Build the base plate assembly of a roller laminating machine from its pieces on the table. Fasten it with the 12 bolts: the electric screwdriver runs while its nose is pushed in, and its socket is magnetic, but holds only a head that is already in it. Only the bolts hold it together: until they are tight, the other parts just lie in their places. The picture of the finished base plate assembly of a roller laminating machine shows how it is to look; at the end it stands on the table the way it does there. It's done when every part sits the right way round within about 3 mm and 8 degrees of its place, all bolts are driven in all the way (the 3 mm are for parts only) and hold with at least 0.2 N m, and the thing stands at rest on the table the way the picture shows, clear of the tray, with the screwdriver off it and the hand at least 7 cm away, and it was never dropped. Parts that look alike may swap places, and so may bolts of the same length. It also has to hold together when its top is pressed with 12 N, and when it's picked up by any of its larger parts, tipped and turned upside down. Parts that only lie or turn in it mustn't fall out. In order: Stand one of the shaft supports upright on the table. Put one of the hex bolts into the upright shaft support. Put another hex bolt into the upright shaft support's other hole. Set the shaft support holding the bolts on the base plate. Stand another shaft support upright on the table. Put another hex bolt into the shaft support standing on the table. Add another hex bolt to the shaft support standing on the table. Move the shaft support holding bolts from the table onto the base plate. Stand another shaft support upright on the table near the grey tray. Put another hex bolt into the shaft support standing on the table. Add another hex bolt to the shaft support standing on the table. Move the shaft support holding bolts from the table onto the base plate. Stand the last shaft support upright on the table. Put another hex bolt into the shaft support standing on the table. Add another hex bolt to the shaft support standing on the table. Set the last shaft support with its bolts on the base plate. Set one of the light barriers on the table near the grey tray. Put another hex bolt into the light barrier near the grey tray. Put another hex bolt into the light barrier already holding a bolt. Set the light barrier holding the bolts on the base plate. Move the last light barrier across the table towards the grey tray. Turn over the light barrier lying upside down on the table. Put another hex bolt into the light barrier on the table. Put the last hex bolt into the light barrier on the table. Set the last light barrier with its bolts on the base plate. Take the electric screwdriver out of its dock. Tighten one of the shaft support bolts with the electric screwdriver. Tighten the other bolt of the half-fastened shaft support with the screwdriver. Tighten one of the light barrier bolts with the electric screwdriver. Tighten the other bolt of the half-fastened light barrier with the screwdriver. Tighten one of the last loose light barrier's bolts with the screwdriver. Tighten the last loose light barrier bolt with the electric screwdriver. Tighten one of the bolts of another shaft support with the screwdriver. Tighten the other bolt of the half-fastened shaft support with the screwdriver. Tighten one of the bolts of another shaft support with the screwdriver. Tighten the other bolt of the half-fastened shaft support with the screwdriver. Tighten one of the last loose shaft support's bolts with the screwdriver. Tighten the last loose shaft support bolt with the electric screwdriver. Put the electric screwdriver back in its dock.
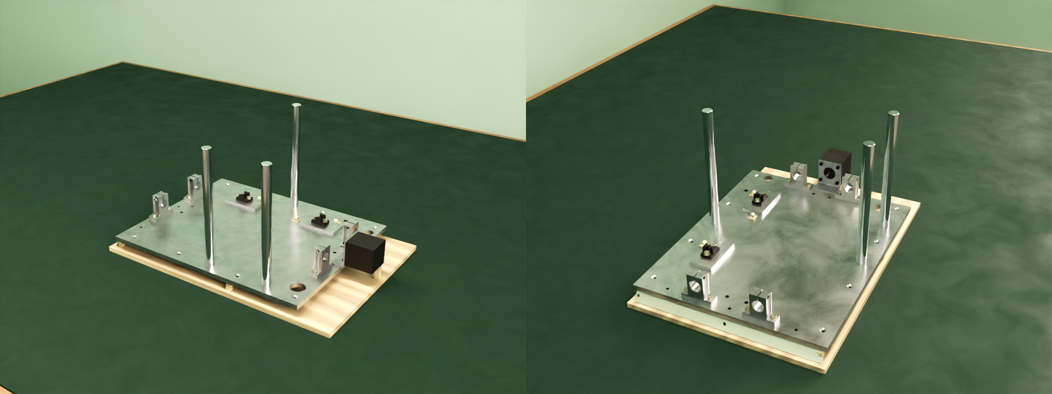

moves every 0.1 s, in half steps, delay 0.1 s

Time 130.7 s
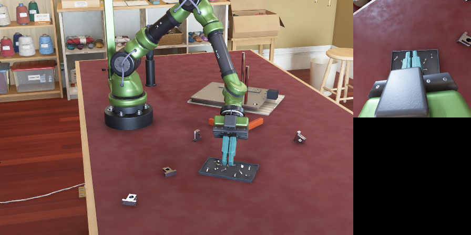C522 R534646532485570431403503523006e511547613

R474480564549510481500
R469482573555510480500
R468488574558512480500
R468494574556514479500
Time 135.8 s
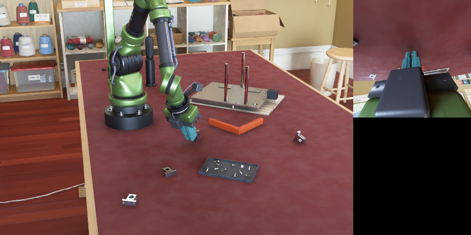C522 R512651580527588539419499558006e484535599

R505506509e513502506
R504506508
R504508508500502500500e513504503
R503508505
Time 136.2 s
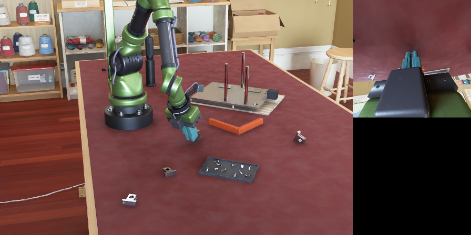C522 R513652582527588539419499558006e486536600

R500506503e513504503
R500504500
R500502497
hold
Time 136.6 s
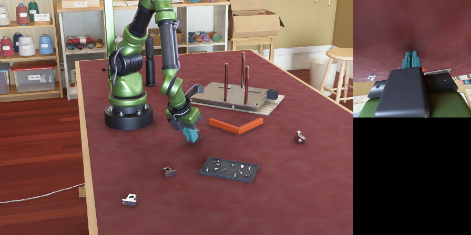C522 R513653582528588539419499559006e488537600

R501502498
R502502501
R503502503
R500502503
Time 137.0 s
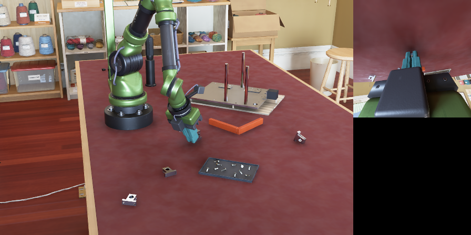C522 R514653582528588539419499559006e488537600

hold
R497504500
hold
hold
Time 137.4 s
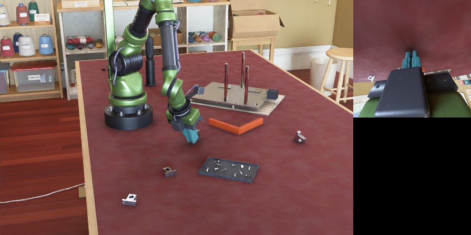C522 R513654582528588539419499559006e488537599

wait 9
R502502501
hold
R500500500
hold
